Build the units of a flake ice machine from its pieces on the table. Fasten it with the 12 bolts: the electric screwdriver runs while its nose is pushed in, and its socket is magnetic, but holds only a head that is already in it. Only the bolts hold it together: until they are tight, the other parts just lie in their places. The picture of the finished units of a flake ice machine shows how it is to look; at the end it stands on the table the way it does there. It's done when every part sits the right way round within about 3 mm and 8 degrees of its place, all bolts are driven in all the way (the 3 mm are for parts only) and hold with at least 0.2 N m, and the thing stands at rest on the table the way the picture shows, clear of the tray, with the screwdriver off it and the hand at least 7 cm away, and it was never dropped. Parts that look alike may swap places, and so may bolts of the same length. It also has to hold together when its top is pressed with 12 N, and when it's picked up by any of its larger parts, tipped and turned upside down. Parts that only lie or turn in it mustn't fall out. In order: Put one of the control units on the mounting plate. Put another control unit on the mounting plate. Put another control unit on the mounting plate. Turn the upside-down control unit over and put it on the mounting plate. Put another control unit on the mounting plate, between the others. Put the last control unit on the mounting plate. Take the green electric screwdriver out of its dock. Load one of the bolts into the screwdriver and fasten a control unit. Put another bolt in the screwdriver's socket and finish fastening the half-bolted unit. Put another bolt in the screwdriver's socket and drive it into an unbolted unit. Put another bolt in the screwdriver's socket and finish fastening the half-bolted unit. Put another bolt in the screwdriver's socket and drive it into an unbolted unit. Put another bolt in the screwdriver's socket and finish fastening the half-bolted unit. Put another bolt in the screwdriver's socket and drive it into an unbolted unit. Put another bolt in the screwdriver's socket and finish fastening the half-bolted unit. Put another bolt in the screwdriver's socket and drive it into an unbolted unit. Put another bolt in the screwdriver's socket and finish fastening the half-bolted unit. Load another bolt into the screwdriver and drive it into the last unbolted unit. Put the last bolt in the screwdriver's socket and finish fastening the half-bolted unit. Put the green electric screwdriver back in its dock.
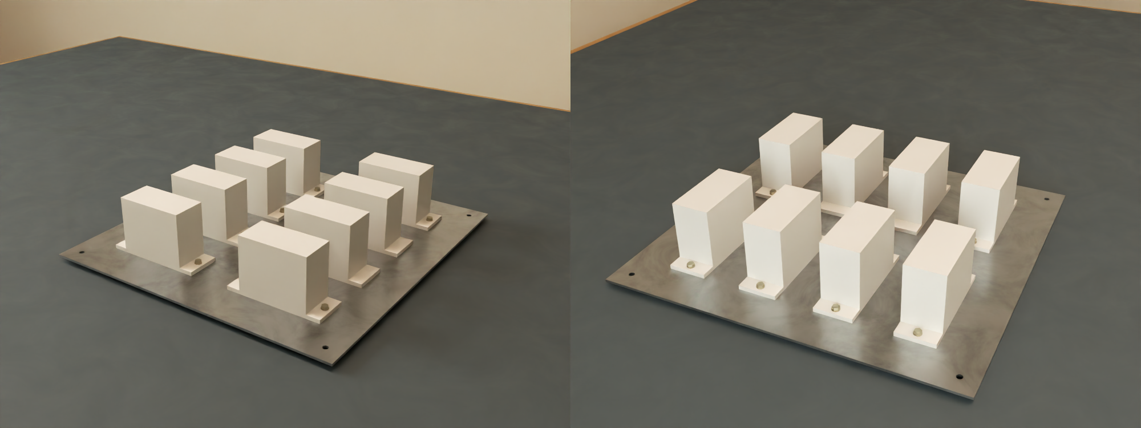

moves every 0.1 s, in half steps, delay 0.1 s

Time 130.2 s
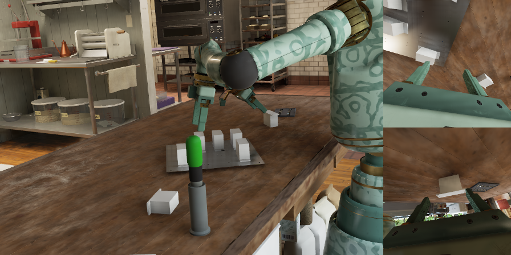C515 R564604694567572520471500596087e593538683 L496588574479598496517499401081e524537506

R506510510
R504504504
R502500500
hold
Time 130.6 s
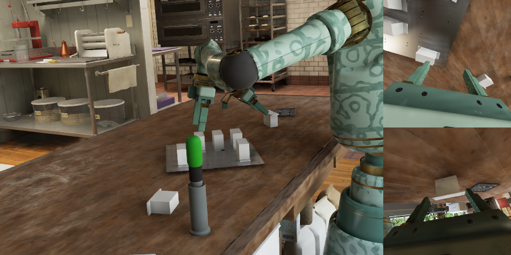C515 R566606696567571521471500596087e594540683 L496588574479598496517499401081e524537506

hold
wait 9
R506508502
R516526505
R528542509
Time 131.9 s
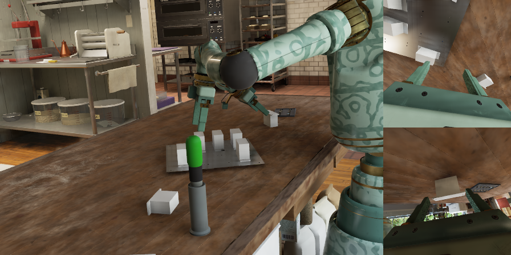C515 R566608697567571521471500596087e594541683 L496588574479598496517499401081e524537506

R535546510
R537542510
R530532509
R520520507
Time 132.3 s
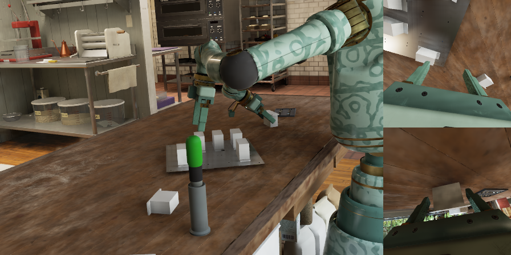C515 R573617699567571521471500596087e599546686 L496588574479598496517499401081e524537506

R510510504
hold
hold
R500498498500500500460
R500498498500500500460
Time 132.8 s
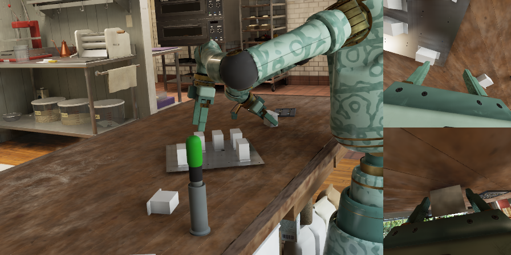C515 R575619699567571521471500596087e601548687 L496588574479598496517499401081e524537506

R500498500500500500460
R502498500500500500490
R500496500500500500490
R500492500500500500490
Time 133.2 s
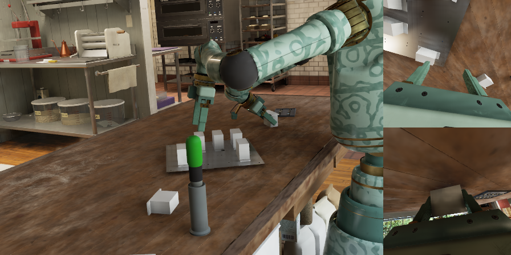C515 R575619699567571521471500596066e601548687 L496588574479598496517499401081e524537506

R498484500
R498476500
R498470498
R500470498
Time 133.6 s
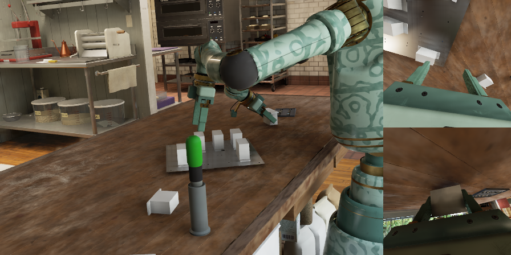C515 R575616699567571521471500596066e602546689 L496588574479598496517499401081e524537506

R500474500
hold
hold
hold
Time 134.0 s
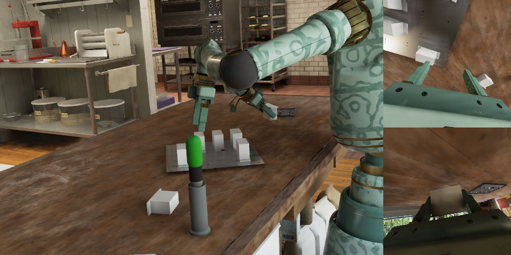C515 R574611699567571521471500596066e602543691 L496588574479598496517499401081e524537506

hold
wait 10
R502494498498500504500 L502498504500500498500
R500486498497502512500 L504498510502500496500
R500484498495504522500 L507498514502502492500
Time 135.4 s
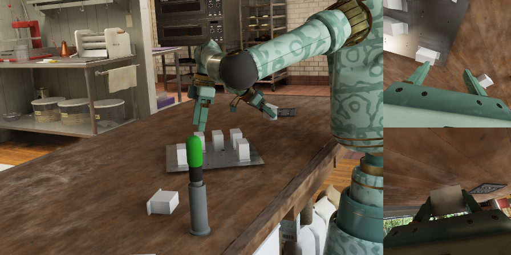C515 R574611699566572521471500596066e602542692 L496588574480598496517499401081e524537506

R498486496491506530500e551482552 L507498512501502488500
R496486496490508537500 L506498510501502488500
R494482498490508539500 L504498508502502490500
R494480498492508536500 L502498506
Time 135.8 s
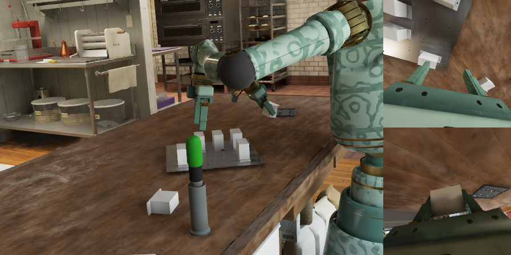C515 R574609699550585514474499597066e612539702 L497588577487599497516499401081e523537508

R494482498492508536500
R494484498492508536500
R496484498492508538500
R498482498492508538500
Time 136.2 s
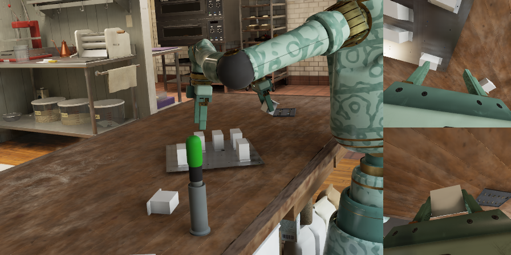C515 R572605698525596507480498598066e626539709 L497588578489599497515499401081e522537509

R500480498494508538500
R500482500494508538500
R502484500494506538500
R504490502496506538500
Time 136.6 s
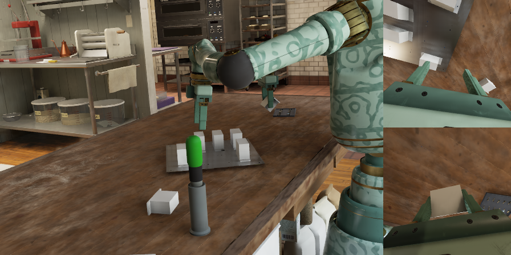C515 R571601698494600501487498599066e646539714 L497588578489599498515499401081e522537509

R504500502496508538500
R502508502496508538500
R500512502498508538500
R498512502498508538500
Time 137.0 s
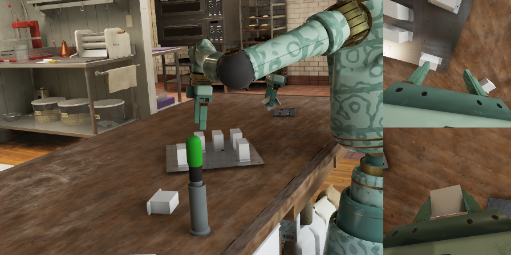C515 R571602698466594500493498600066e661540714 L497588578489599498515499401081e522537509

R498512500498508538500
R498514500498508540500
R498514500500508540500
R500522500500506534500
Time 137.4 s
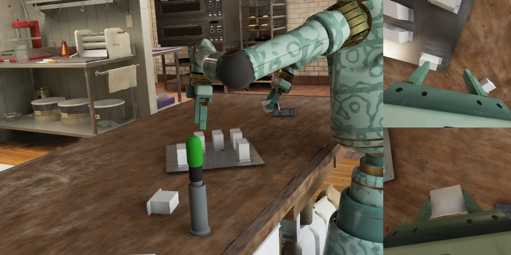C515 R570605699444583501499498600066e670540713 L497588578489599498515499401081e522537509

R502538500499504524500
R504550500499502514500
R504552498500502506500
R504538500
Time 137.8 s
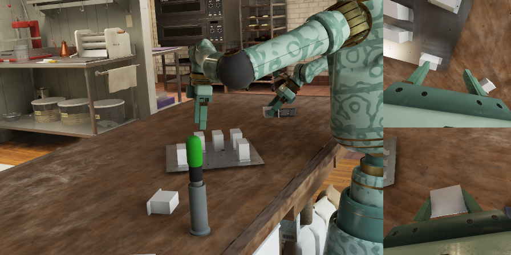C515 R570612699429570503502498600066e674544710 L497588578489599498515499401081e522537509

hold
R502502500
hold
hold
hold
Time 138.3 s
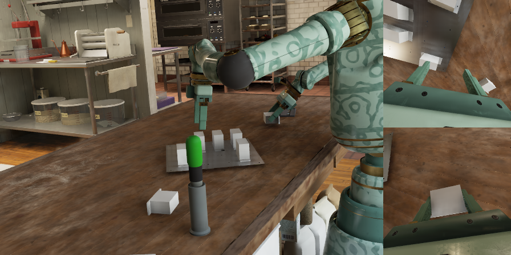C515 R570617699429570503503498600066e674546709 L497588578489599497515499401081e522537509

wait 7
R500500500
R500504500
R500508500
R500510500
R498508500
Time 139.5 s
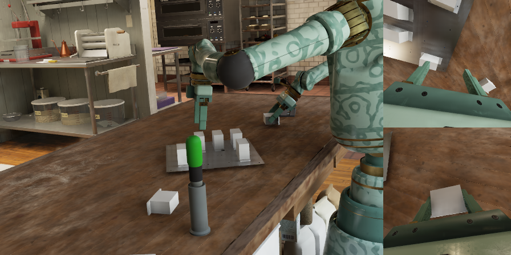C515 R570618699429570504503498600066e674547709 L497588578489599497515499401081e522537509

R500506500
hold
R502502498
R500504498
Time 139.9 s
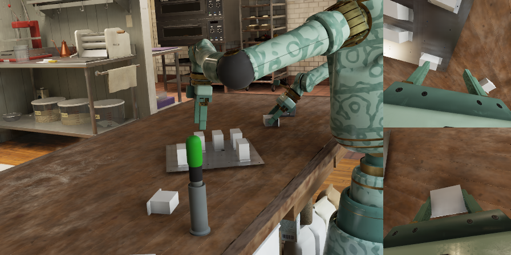C515 R570619699429570503503498600066e673548709 L497588578489599497515499401081e522537509

R500504500
R500504500
R500504500
R500504498
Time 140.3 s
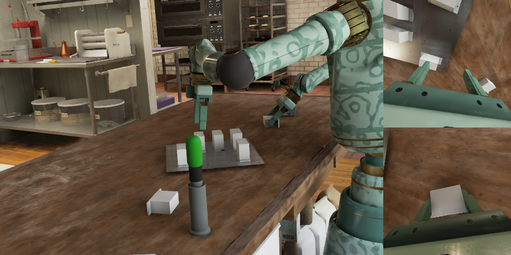C515 R570620699429570503503498600066e673549709 L497588578489599497515499401081e522537509

R500498500
hold
hold
hold
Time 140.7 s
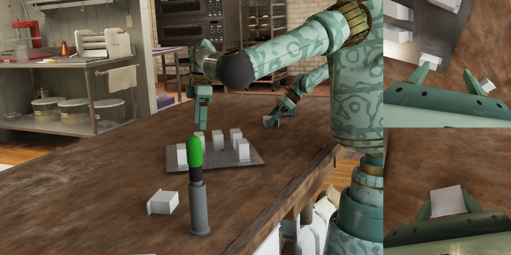C515 R570620699429570503503498600066e673549709 L498588578489599497515499401081e522537509

hold
hold
R500498498500500500515
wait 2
R502490500
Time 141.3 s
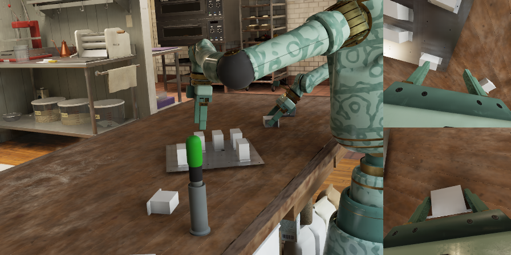C515 R570620699429570503503498600081e673549709 L497588578489599497515499401081e522537509

R500472500
R500458500
R500454502
R500460504
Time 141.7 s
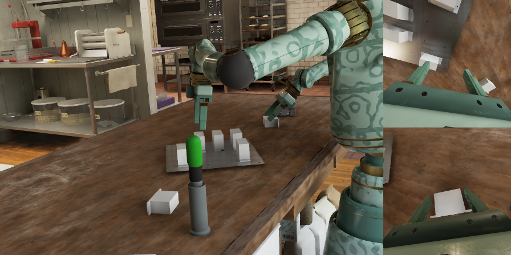C515 R570614699429570504503498600081e674546710 L497588578489599497515499401081e522537509

R502470502
R502480500
hold
hold
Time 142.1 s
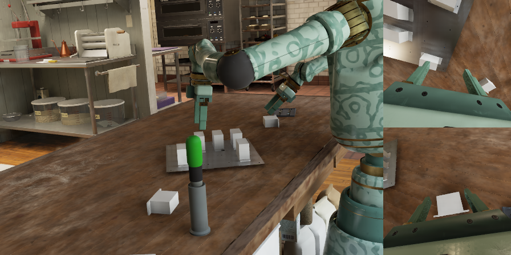C515 R570608699429570504503498600081e675542711 L497588578489599497515499401081e522537509

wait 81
R500498500
R494490500500500498500 L505500488
R486480501500500496500 L513500471
R486482499499500484500 L518498459502502496500
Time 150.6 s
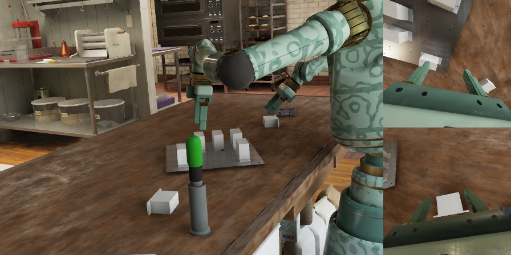C515 R569608699429571503503498600081e674542711 L498588577489599497515499401081e523537508

R492492498501500472500 L520498455502502492500
R496498498500500466500 L518500461502502492500
R500500500498500464506 L515500469502502494500
R500500500498500462500 L507498482500500496500
